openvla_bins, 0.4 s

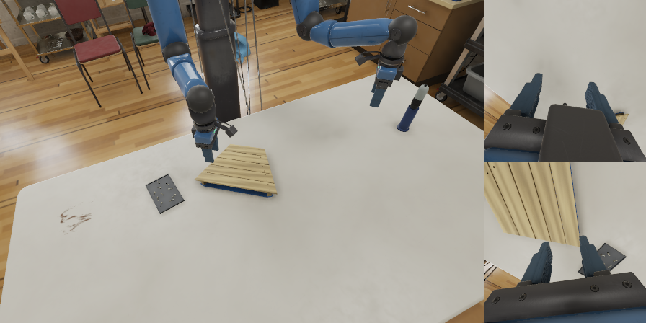R -102 -29 910, 6 64 77, -24 76 -61, 44. L 460 -224 931, 5 65 76, -36 72 -59, 70. Base. Camera 832, -6 -64 -76

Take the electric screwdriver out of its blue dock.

128 128 128 128 128 128 120 192 105 140 129 132 134 191 128 128 128
